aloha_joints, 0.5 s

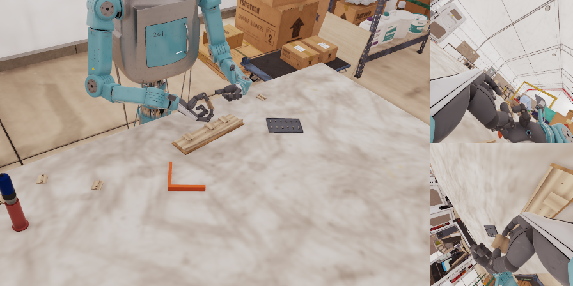R joints 18 17 -21 103 69 -53 107, 494 -14 154, 20 95 25, 40 16 -90, 22, tips 18 21 106, 17 72 108, 6 45 63. L joints 15 11 -17 88 122 -42 -25, 488 23 178, -4 -100 9, -96 2 -29, 11, tips 17 -28 106, 17 -65 108, 7 -43 74. Torso joints 291. Base. Camera 1546 -823 1060, -60 48 -64, 58 81 6
[0.255, 0.187, -0.291, 1.538, 2.130, -0.727, -0.437, 0.12, 0.017, -0.028, 0.106, 0.017, -0.065, 0.108, 0.007, -0.043, 0.074, 0.309, 0.294, -0.375, 1.797, 1.204, -0.917, 1.873, 0.23, 0.018, 0.021, 0.106, 0.017, 0.072, 0.108, 0.006, 0.045, 0.063, 0.291, 0.000, 0.000, 0.000]

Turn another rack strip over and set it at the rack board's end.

[0.299, 0.565, -0.317, 1.748, 1.918, -0.745, -0.339, 0.30, 0.016, -0.016, 0.107, 0.016, -0.077, 0.107, 0.007, -0.044, 0.074, 0.426, 0.283, -0.616, 1.763, 0.859, -0.840, 1.497, 0.07, 0.017, 0.025, 0.105, 0.018, 0.066, 0.106, 0.006, 0.045, 0.063, 0.291, 0.000, 0.000, 0.000]
